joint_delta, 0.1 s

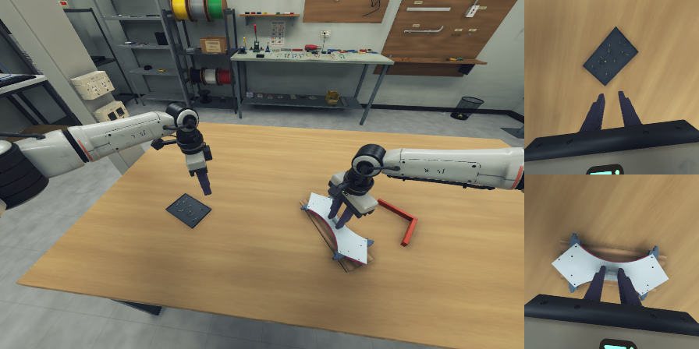R joints 94 46 -115 98 -90 67 -60, 466 -247 48, 0 0 -100, 93 36 0, 29. L joints 86 30 -93 71 -91 84 151, 564 194 105, 0 -1 -100, 94 34 -1, 33. Torso joints 350. Base. Head 0 44. Camera 152 0 563, 72 0 -69, 0 -100 0

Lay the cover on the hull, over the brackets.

R501501500501500501500500 B500500500
